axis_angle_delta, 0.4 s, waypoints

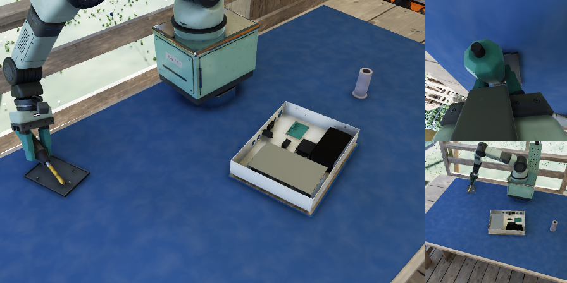R -36 -573 49, 40 -25 -88, -17 92 -34, 38. Camera 876 -760 830, -55 49 -68, 67 74 0

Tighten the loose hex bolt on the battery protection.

position: 3.0 0.9 6.1; rotation: 0.98 -0.09 -0.17 9.6; gripper: 2.8
